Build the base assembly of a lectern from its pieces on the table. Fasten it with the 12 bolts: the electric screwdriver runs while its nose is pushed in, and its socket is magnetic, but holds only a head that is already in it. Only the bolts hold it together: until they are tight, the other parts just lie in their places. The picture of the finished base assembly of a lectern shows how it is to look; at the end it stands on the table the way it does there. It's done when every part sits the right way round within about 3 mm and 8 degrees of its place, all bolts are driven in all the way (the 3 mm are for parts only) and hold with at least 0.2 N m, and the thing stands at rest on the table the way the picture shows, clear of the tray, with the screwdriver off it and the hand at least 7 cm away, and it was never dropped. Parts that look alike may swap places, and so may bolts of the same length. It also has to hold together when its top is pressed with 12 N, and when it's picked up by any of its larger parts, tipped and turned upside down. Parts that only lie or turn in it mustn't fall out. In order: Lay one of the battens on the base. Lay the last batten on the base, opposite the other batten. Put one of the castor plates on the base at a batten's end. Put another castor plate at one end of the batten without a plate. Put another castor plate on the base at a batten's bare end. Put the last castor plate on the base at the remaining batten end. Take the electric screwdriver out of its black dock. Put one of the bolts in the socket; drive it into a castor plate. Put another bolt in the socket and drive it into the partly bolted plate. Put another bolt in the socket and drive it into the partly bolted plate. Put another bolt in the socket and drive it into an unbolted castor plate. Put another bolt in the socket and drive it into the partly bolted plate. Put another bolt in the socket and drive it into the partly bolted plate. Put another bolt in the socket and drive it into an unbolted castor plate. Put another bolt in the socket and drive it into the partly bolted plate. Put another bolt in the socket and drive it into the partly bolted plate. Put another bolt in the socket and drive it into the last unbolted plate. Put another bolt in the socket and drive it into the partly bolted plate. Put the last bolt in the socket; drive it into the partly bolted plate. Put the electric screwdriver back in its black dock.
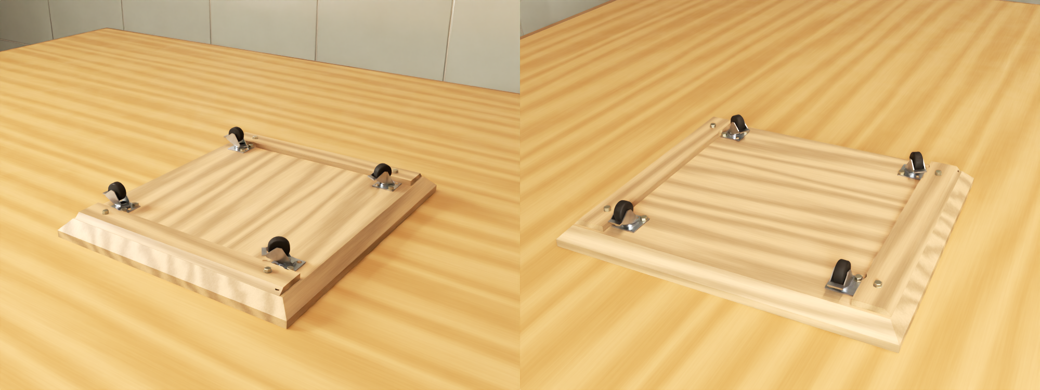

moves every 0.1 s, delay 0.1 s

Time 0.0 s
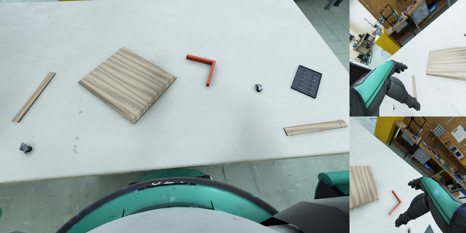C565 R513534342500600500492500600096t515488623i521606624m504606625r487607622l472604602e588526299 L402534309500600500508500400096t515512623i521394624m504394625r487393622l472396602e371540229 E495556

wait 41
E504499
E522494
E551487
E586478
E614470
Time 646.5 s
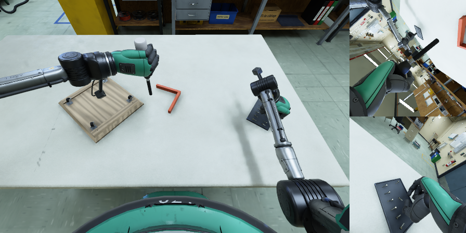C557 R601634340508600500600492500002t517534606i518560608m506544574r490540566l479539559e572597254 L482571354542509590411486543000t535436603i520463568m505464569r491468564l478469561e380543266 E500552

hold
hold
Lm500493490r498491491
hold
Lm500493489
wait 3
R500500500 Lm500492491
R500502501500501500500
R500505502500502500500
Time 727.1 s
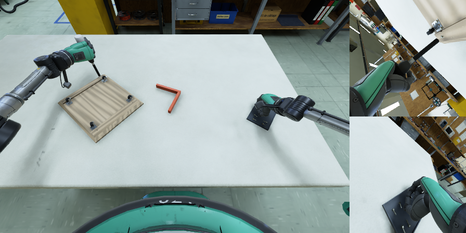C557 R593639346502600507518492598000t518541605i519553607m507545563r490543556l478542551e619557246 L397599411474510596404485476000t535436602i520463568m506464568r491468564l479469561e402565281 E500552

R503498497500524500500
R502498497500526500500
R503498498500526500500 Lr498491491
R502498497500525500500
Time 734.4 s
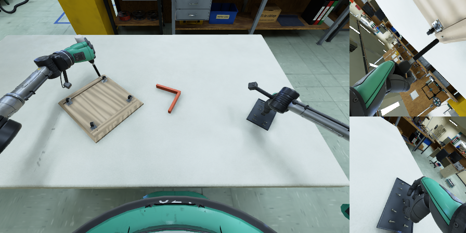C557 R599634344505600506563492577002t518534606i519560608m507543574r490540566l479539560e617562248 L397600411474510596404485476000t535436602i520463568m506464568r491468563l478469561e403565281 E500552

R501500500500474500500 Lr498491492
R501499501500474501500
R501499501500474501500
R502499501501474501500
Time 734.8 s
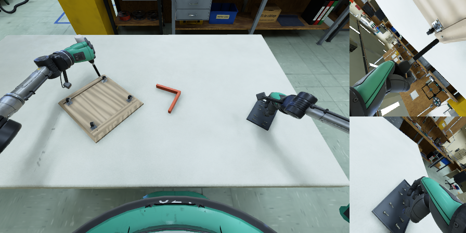C557 R599634344503600507528493596002t518534606i519560608m507543574r490540566l479539560e621555244 L397600411474510596404485476000t535436602i520463568m506464568r490468564l478469561e403565281 E500552

R502499501501474501500
R502499501500474500500
R501500501500475500500
R502499501500476501500 Lr499491491l501491487
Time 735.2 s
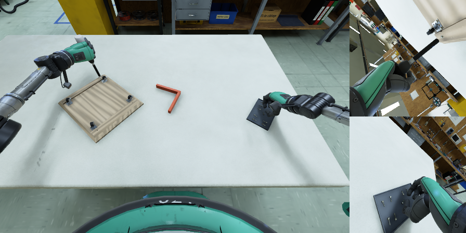C557 R599635345500600507490493599002t518534606i519560608m507543574r490540566l479539560e622550244 L397600411474510596404485476000t535436602i520463568m506464568r490468564l478469561e403565281 E500552

R502499501501477500500 Li501492488
R502499501501478500500e499499507
R501500501500477500500
R500499502500475500500
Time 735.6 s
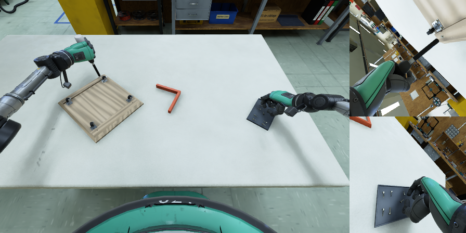C557 R600634345497600507457493590002t518534606i519560608m507543574r490540566l479539560e622550247 L397599411474510596404485476000t535436602i520463568m506464568r491468563l478469561e402565281 E500552

R500499501500473501500
R500499501500473501500
R500499501500473500500 Lm499491492
R500499501500476500500
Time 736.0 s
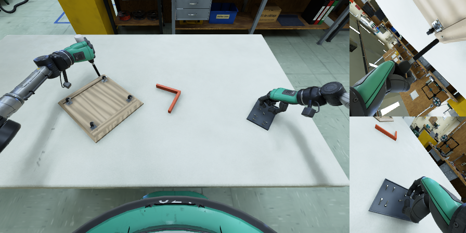C557 R599634346494600505426493566002t518534606i519560608m507543574r490540566l479539560e618556253 L397599411474510596404485476000t535436602i520463568m505464568r491468563l478469561e402565281 E500552

R500499500500481500500
R500500500500487500500
R500500500500494500500
hold
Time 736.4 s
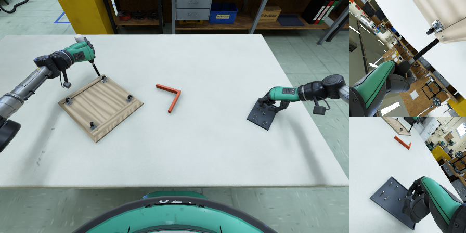C557 R599634346493600504414492550002t518534606i519560608m507543574r490540566l479539560e614559258 L397599411474510596404485476000t535436602i520463568m505464568r491468563l478469561e402565281 E500552

hold
Lr500491491l500492488
hold
hold
Lm500491492
hold
hold
Lr499491492
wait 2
Lr498491491
R500500499500497500500
R500503498500494500500
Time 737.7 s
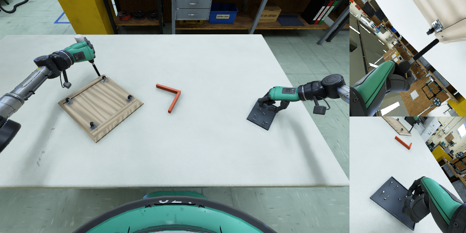C557 R599634346493600503413492549002t518534606i519560608m507543574r490540566l479539560e614559258 L397599411474510596404485476000t535436602i520463568m505464568r491468564l478469561e402565281 E500552

R499505498500490500500
R499507498500486500500
R499508498501486500500
R500509498500489500500
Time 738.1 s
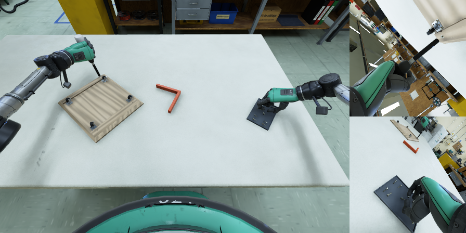C557 R599637345492600503406492533002t518534606i519560608m507543574r490540566l479539560e610562264 L397599411474510596404485476000t535436602i520463568m505464568r491468564l478469561e402565281 E500552

R500507499500494500500
R500505500
R501503500 Li500492488r499491491
hold
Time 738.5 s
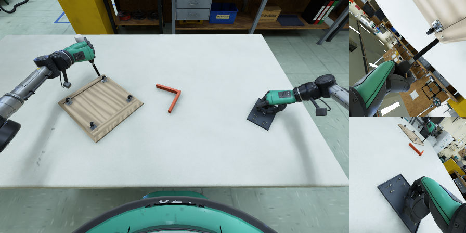C557 R599640345492600502404492528002t518534606i519560608m507543574r490540566l479539560e607563267 L397599411474510596404485476000t535436602i520463568m505464568r491468563l478469561e402565281 E500552

hold
hold
R500499499
hold
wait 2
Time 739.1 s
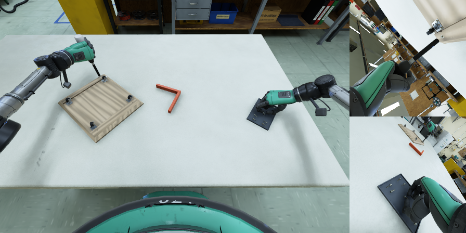C557 R599640345492600502404492528002t518534606i519560608m507543574r490540566l479539560e607563266 L397599411474510596404485476000t535436602i520463568m505464568r491468563l478469561e402565281 E500552

Lm500492492
R500501500
R500502500
R500503500 Lr500491492
R500503500 Li501492488
R500502499
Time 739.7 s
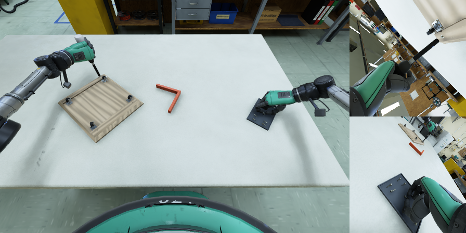C557 R599641345492600502404492528002t518534606i519560608m507543574r490540566l479539560e607564267 L397599411474510596404485476000t535436602i520463568m506464568r491468564l478469561e402565281 E500552

R500503499t500500501
hold
Rt500501501i500498500 Lr499491491
Ri500498499
Rt500503499i500496498m500500498r500500498l500501498
Rt501505498i501495497m500500497r500500497l500500497
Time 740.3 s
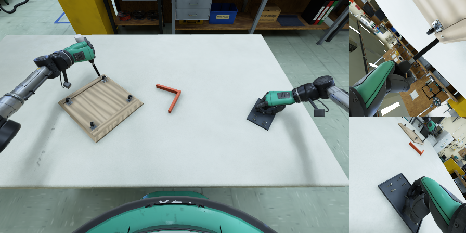C557 R599641345492600502404492528000t518536605i519558607m507543574r490540566l479539560e607564267 L397599411474510596404485476000t535436602i520463568m506464568r491468563l478469561e403565281 E500552

Rt501503499i501497499m500500497l501500497
Rt500503500i500497500m500500497r500500497l501500497
Rt500501501m500500497r500500497 Lr498491491
Rm500500497l500500498
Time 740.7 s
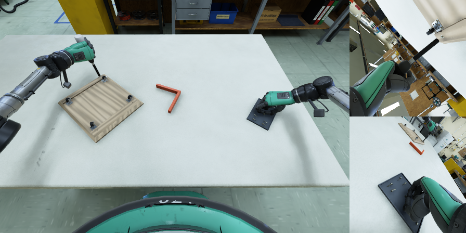C557 R599641345492600502404492528000t518540604i519554606m507543570r490540562l479539556e606564267 L397599411474510596404485476000t535436602i520463568m506464568r491468563l478469561e403565281 E500552

R500502500t500503499i500497499m500500497r500500497l500500498
R500503500t501504499m500500497l500500498
Ri501497499m500500497r500500497l500501498
Rm500500497r500501498
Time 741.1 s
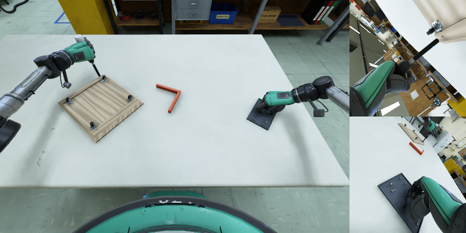C557 R599641345492600502404492528000t518540604i519554606m507543567r491540559l479539553e606564268 L397599411474510596404485476000t535436602i520463568m506464568r491468563l478469561e403565281 E500552

Rt500501500i500499500m500501498l500501499
Rm500501500r499502500l500501500
Rm500501501l500501501 Ll500492487
R501502499m500500502r499501501
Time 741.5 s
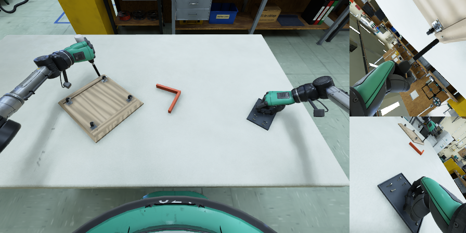C557 R599641345492600502404492528000t518540604i519554606m507544565r490541558l479541552e606564268 L397599411474510596404485476000t535436602i520463568m506464568r491468563l478469561e403565281 E500552

Rr500500501l500500501
Ri500498500 Lr499491492
Rm500500501
Ll501491487
hold
Re482528496
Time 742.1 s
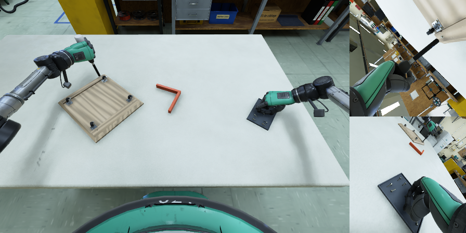C557 R599641345492600502404492528000t518540604i519554606m507544567r490542559l478541553e606564268 L397599411474510596404485476000t535436602i520463568m506464568r491468564l478469561e403565281 E500552

hold
R503503496t500502500i500498499
R503499496499500499500
R501495498 Lr500491491
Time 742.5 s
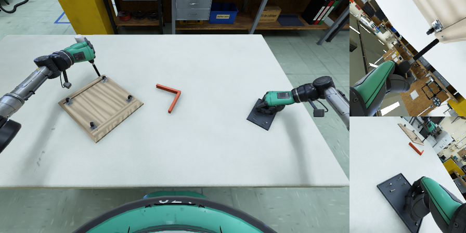C557 R599641345492600502404492528000t518540604i519554607m507544567r490542559l478541553e602571266 L397600411474510596404485476000t535436602i520463568m506464568r491468564l478469561e403565281 E500552

R500492499
R500492500t500502499i500497498
Ri501497498
Rt501503499m500500499
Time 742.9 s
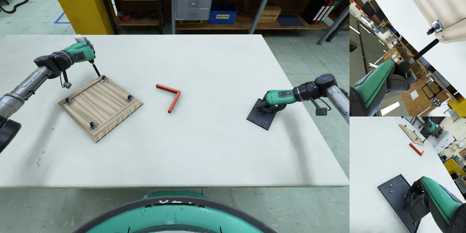C557 R599639345493600502404492527000t518540605i519554607m507544567r490542559l478541553e603571265 L397599411474510596404485476000t535436602i520463568m506464568r491468563l478469561e403565281 E500552

Rr500500499 Lm500491493
Rt500502500i500497499 Lr499491491
Rt500502499
Rm500500501r500500501
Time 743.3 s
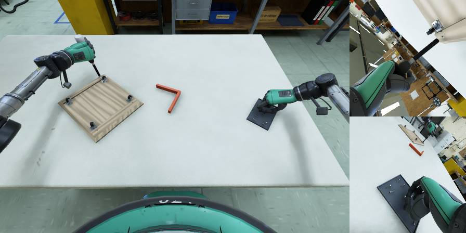C557 R599639345493600502404492527000t518541605i519554607m507544566r490542558l478541553e603571265 L397599411474510596404485476000t535436602i520463568m506464568r491468563l478469561e403565281 E500552

Lr498491492l500492488
Rt501503498i501496498
Rt501504498m500500499r500501499 Lm500492492
R500499499t500505498i501495497m500501498r500501498l500500499 L500496500
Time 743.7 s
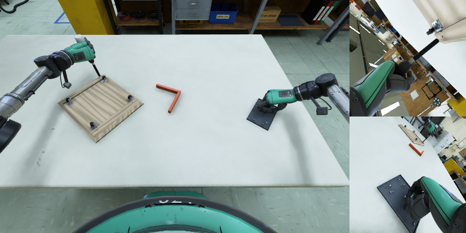C557 R599639345493600502404492527000t518540605i519553607m507544567r490542559l478541553e603571265 L397600411474510596404485476000t535436602i520463568m506464568r491468564l478469561e403565281 E500552

R500496499 L499485500r499491491
R501492500m500501498r500501498l500501498 L502475498500501499500
R501487500500501500500t501505497 L513470490500503497500
R498484499499502501500i501494497m500500498 L526473483501504495500
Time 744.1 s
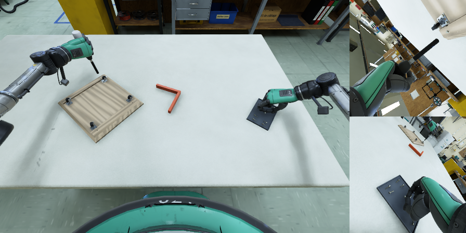C557 R599636345493600502404492527000t518541606i519553607m507545564r490543557l478541552e604570264 L398592410475510596404486476000t535436602i520463568m506464568r491468564l478469561e396562277 E500552

R491484498497505504500r500500499 L536482477502506493500
R486486497495509507500 L542490475503507491500m499492492
R482488496494512509500 L543494474503508491500
R480491495493513510500 L543494474503508492500
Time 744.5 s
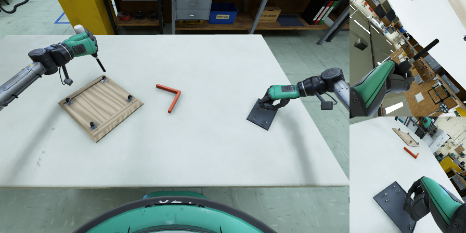C557 R595630344486599498408488537000t518540606i519553608m507545563r490543556l478542551e607570260 L414586401484509598401498485000t535436602i520463568m505464568r491468564l478469561e390566267 E500552

R478493495493514511500 L542493475503508492500
R477493494493514511500 L543493475503508491500
R478493494493514511500e506503483 L544493475503508491500
R478493494493514511500 L544493474503507491500
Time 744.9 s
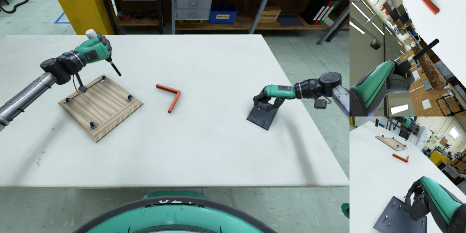C557 R584626342470595492420479557000t518540606i519553608m507545563r490543556l478542551e608573253 L433583390497506600401511496000t535436602i520463568m505464568r491468564l478469561e390572260 E500552

R478494493492514511500 L543494474503507491500
R478493494492514510500 L543494474503508492500
R478493494493514510500 L543492475503508492500
R478493494493514511500 L543492476503507491500l500492487
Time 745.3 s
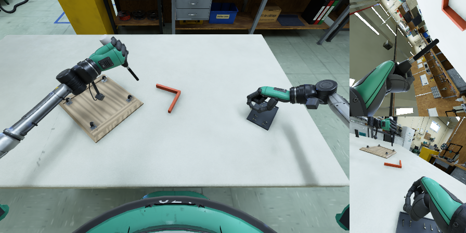C557 R574623339454588490438476575000t518540606i519553608m507545563r490543556l478542551e610574245 L452580379508501600403523508000t535436602i520463568m505464568r491468564l478469561e394580255 E500552

R478493493493514511500 L544492475503507491500
R477493493493514511500 L545493474503508492500m500491492
R477494494493514511500 L545494474503508492500
R477495494493514510500 L544495475503508491500
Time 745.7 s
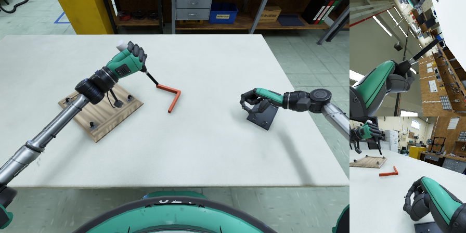C557 R563620336438578492459477588000t518540606i519553608m507545563r490543556l478542551e611575237 L472577368519494598408534520000t535436602i520463568m505464568r491468563l478469561e402588251 E500552

R477494493493514510500 L544494475503508491500
R478493492492514511500e505495485 L544494476503507492500
R478492492492514511500 L544494475503507492500
R477492492493514510500 L543494475502508492500
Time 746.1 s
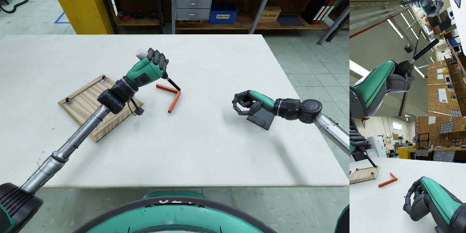C557 R553617334426567498483483597000t518540606i519553608m507545563r490543556l478542551e613573231 L491575357528486595416545531000t535436602i520463568m505464568r491468563l478469561e413595248 E500552

R476491493493514510500 L543495474502508491500
R478491494494512509500 L539496477502507492500
R483492496496508506500i501495497 L531501484502505495500r500491491
R487492498498504503500 L522506492i500491489l501491487
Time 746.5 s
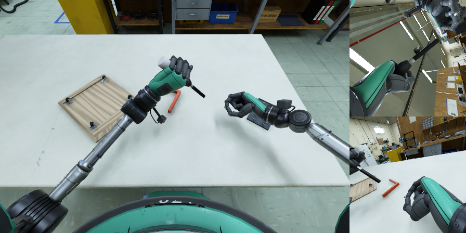C557 R543613331418557507503491600000t518540606i519553607m507545563r490543556l478542551e616567229 L509573347535478591426553541000t535436602i520463568m505464568r491468563l478469561e424600246 E500552

R490492500 L516508497500501499500
R492493500500500501500 L511508500
R494494500 L507507500
R496495500 L505504499
